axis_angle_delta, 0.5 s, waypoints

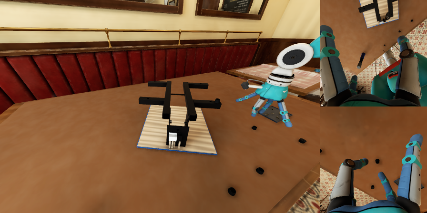R 314 -552 859, 0 0 -100, 0 -100 0, 37, tips 0 -25 124, 92 0 112, 0 25 124, -92 0 112. L 349 -63 1249, 0 0 -100, 0 -100 0, 126, tips 0 73 123, 96 0 108, 0 -73 123, -96 0 108. Base. Head -24 34. Camera 157 -36 1127, 76 -34 -56, -41 -91 0

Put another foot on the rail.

right position: -1.0 -2.9 -5.5; rotation: -0.58 -0.81 0.11 0.2; gripper: 3.7; thumb: 0.0 0.0 0.0; index: 0.4 0.0 -0.4; middle: 0.0 0.0 0.0; ring: -0.4 0.0 -0.4
left position: 0.0 0.0 0.0; thumb: 0.0 0.0 0.0; index: 0.0 0.0 0.0; ring: 0.0 0.0 0.0
